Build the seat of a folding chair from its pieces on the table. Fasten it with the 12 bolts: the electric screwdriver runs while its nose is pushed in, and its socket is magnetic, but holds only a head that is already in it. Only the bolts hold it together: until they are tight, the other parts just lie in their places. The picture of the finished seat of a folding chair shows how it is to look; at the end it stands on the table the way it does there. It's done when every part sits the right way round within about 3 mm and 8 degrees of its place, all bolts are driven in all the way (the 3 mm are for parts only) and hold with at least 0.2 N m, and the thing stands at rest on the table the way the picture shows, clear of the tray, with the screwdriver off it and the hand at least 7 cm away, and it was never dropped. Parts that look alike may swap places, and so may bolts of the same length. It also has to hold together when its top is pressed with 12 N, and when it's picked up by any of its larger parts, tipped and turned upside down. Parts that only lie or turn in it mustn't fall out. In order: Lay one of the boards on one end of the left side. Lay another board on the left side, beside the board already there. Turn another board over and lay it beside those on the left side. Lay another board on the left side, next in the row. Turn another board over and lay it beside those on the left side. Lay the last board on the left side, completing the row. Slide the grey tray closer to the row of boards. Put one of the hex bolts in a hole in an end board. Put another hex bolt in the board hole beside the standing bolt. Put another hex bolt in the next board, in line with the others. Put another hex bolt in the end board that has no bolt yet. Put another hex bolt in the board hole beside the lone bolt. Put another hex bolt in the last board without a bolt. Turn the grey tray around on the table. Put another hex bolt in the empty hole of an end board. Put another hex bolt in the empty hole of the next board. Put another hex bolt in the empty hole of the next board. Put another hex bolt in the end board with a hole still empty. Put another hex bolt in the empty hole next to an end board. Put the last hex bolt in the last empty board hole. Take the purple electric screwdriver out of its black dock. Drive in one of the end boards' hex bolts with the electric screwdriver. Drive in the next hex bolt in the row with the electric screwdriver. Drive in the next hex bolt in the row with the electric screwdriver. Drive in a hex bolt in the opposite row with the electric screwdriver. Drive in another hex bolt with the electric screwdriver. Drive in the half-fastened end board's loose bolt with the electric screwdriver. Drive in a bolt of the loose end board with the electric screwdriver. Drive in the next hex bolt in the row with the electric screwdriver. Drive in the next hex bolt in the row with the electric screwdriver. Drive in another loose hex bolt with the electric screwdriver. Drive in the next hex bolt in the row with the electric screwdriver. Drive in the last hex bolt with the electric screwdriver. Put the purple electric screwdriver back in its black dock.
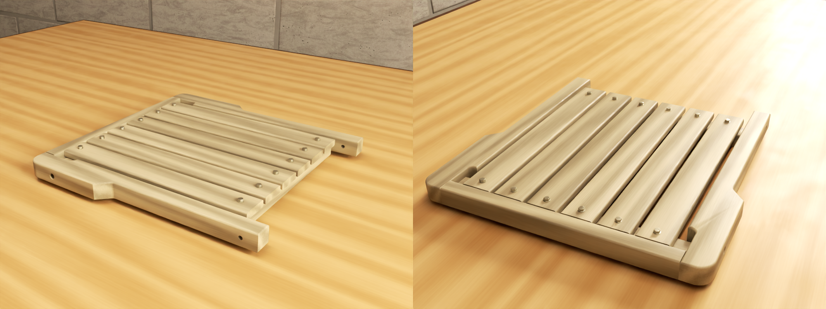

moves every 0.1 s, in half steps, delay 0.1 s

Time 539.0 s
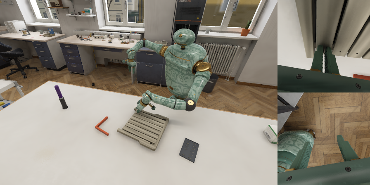C536 R482671586500600499439501579058e517608649 L500698456467592522442499418006e588652427

L500500500500500500500
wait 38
L500500500500500500515
L500500500500500500509
L502500501
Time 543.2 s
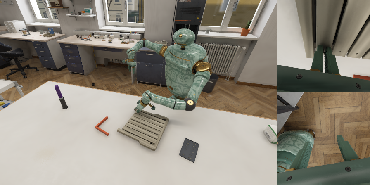C536 R482671586500600499439501579058e517608649 L500698456467592523442499418016e588651427

hold
hold
L500494500
L500488500
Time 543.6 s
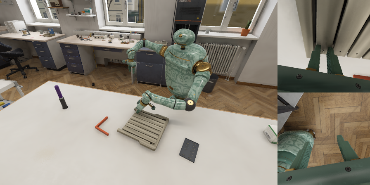C536 R482671586500600499439501579058e517608649 L500698456467592522442499418015e588651427

L502478497
L506472495498500499505
L516468487495500494500
L529470476492500490500
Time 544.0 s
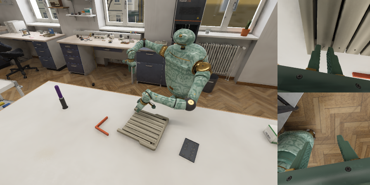C536 R482671586500600499439501579058e518608649 L502692455469593521442499418020e588648425

L543476459487500484497
L558486445484502477500
L568492433481502472500
L577498424477500467500
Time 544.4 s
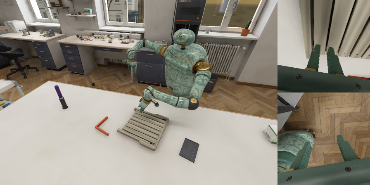C536 R482671586500600499439501579058e518608649 L511689446481597512442499419017e592641420

L580500420475500466500
L580498420475500466500
L580498420475502466500
L580500420475502466500
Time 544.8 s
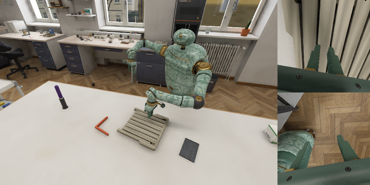C536 R482671586500600499439501579058e518608649 L528689429504600494441498419017e596634415

L579504418475500466500
L579504418475500466500
L580502420475500466500
L581500422475500466500
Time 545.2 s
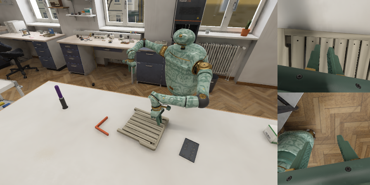C536 R482671586500600499439501579058e518608649 L547689410531592475440498420017e601630412

L580504420475500466500
L577506417475502466500
L576502419475502466500
L576498422476500468500
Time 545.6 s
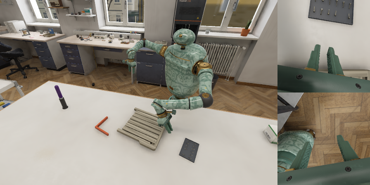C536 R482671586500600499439501579058e518608649 L561690395549578461439499421017e604628411

L570502427477500470500
L563510434481500472500
L548518448483502479500
L536524462487502484500
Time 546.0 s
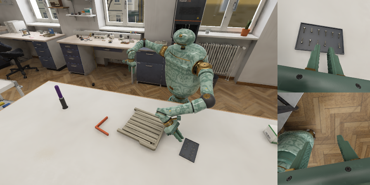C536 R482671586500600499439501579058e518608649 L575691380564560451439500420017e607631410

L522528476492502490500
L511528488
L505520496498500499500
L502512497
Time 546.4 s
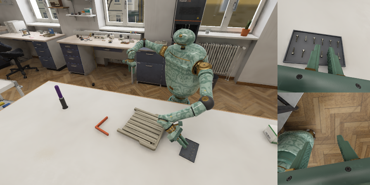C536 R482671586500600499439501579058e518608649 L579697376567553448439500421017e607635412

hold
hold
hold
hold
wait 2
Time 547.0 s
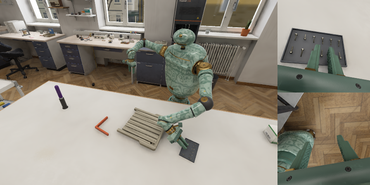C536 R482671586500600499439501579058e518608649 L579698375567553448439500421017e606636412

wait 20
L502500501500500500495
L500504500
L500508500
L502510501
L504512501
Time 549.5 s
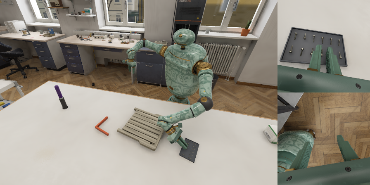C536 R482671586500600499439501579058e517608649 L579700375567553448439500421012e606637412

L503510500
L500508500
L499506502
L502504501
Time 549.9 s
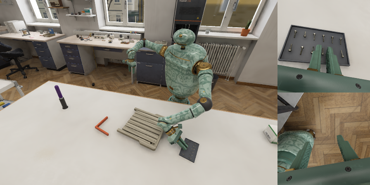C536 R482671586500600499439501579058e518608649 L579702375567553448439500421012e605638413

hold
L502500501500500500488
hold
hold
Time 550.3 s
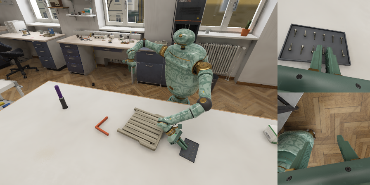C536 R482671586500600499439501579058e518608649 L579702375567553448439500421006e606638413

hold
L500496500
L500492500
L500484500
L499476504500500503500
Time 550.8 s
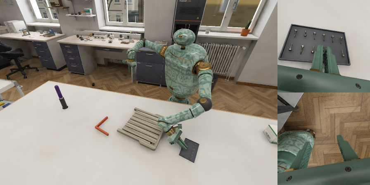C536 R482671586500600499439501579058e517608649 L579701375567553448439500421006e606637412

L489470512504500505500
L474466523508500510500
L458470536513498516500
L443480553518498523500
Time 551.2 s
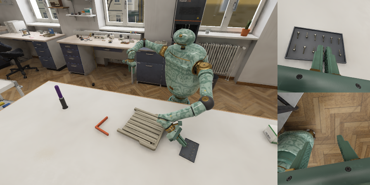C536 R482671586500600499439501579058e517608649 L575695379563559450439499421006e606632411

L430486566522500528500
L418488572524500532500
L411490575526500535500
L407492574528500537500
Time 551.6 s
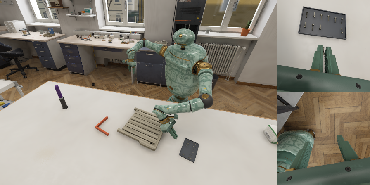C536 R482671586500600499439501579058e517608649 L557692395546581464439499421006e602630412

L409492575528500537500
L411490579528500537500
L411488582528500537500
L412490580528500537500
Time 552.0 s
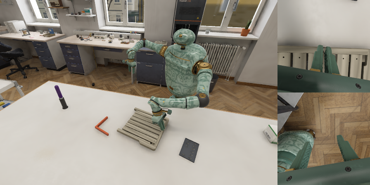C536 R482671586500600499439501579058e517608649 L540690410526594479439499421006e597631414

L412492580528500537500
L411492579528500537500
L411490579528500537500
L412486578528500537500
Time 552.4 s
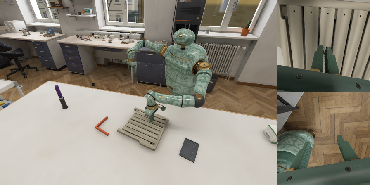C536 R482671586500600499439501579058e517608649 L521688427501600500439500421006e592635417

L415484573526500535500
L423490568525500534500
L433500561521500529500
L448512547516500523500
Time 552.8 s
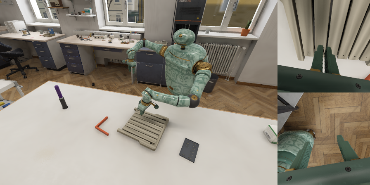C536 R482671586500600499439501579058e517608649 L504686442477596518439500421006e587640422

L464522531512500518500
L479528517
L490528508502498504500
L498522503
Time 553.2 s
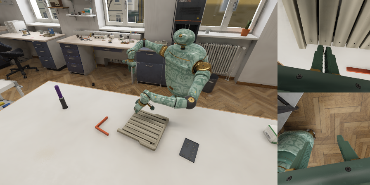C536 R482671586500600499439501579058e518608649 L497691448468591525439500421006e586645425

L500512500
L500506500
hold
L502500501
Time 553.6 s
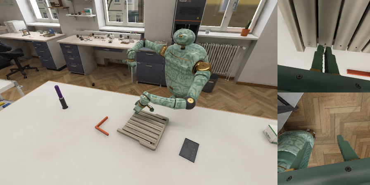C536 R482671586500600499439501579058e518608649 L496693448467591525440500420006e586646425

hold
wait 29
L498502499
L497506498
L496508499
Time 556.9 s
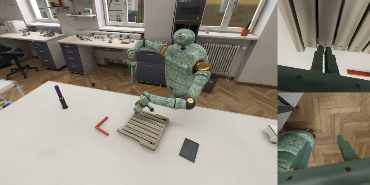C536 R482671586500600499439501579058e518608649 L496694448467591525440500420006e586646426

L497506500
L500506500
L501508498
L501510498
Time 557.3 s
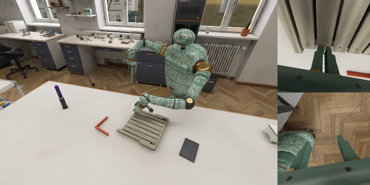C536 R482671586500600499439501579058e517608649 L496696448467591525440500420006e586647426

L500508500
L500506500
hold
hold
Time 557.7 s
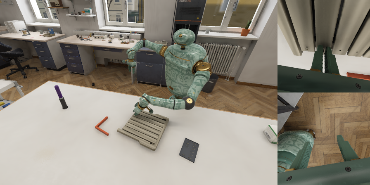C536 R482671586500600499439501579058e517608649 L495697448467591525440500420006e586648427

hold
hold
hold
hold
